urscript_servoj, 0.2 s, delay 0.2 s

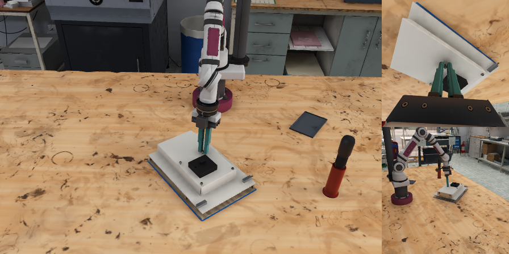R joints 4 32 111 -14 36 15, 402 -36 81, 10 -5 -99, 42 91 0, 8. Camera 1276 -46 815, -80 -3 -60, -4 100 0
servoj([0.0652, 0.5631, 1.9305, -0.2381, 0.6334, 0.2679])
rq_move(229)

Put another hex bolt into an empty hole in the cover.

servoj([0.0623, 0.5731, 1.9203, -0.2469, 0.6396, 0.2744])
rq_move(237)
